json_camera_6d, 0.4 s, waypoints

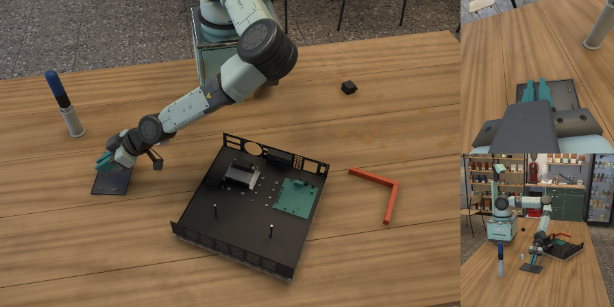R -347 31 1080, -77 42 49, -1 -77 64, 11. Camera 892, -2 -64 -76
{"arm": {"position": [-0.347, 0.031, 1.080], "rotation": [-0.642, -0.485, -0.594, -0.014, -0.767, 0.641], "gripper": 0.011}}

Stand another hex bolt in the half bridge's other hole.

{"arm": {"position": [-0.344, 0.052, 1.107], "rotation": [-0.642, -0.482, -0.596, -0.016, -0.769, 0.639], "gripper": 0.011}}
